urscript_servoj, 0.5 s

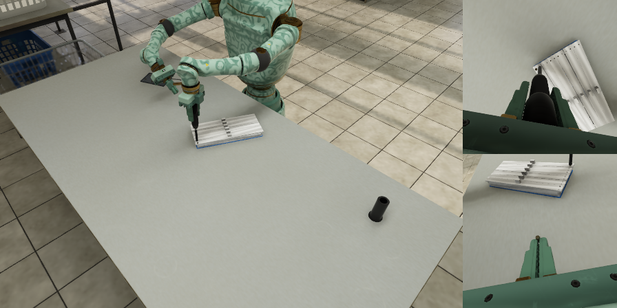R joints 79 35 -74 81 -84 70 -83, 567 -53 92, -7 78 -62, 100 8 -1, 2. L joints 103 22 -79 46 123 -120 -8, 678 244 167, 0 0 -100, -95 -30 0, 34. Torso joints 223. Base. Camera 1275 1115 965, -48 -53 -70, -73 68 -1
servoj([1.3874, 0.6030, -1.2919, 1.4173, -1.4718, 1.2230, -1.4414]) # right
rq_move(251) # right
servoj([1.7912, 0.3770, -1.3749, 0.7943, 2.1415, -2.0970, -0.1447]) # left
rq_move(175) # left
set_torso([0.223])
set_base([0.000, 0.000, 0.0000])

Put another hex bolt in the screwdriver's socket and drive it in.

servoj([1.3487, 0.4756, -1.2411, 1.2405, -1.3558, 1.3010, -1.6779]) # right
rq_move(255) # right
servoj([1.7831, 0.3814, -1.3747, 0.8012, 2.1325, -2.0857, -0.1509]) # left
rq_move(198) # left
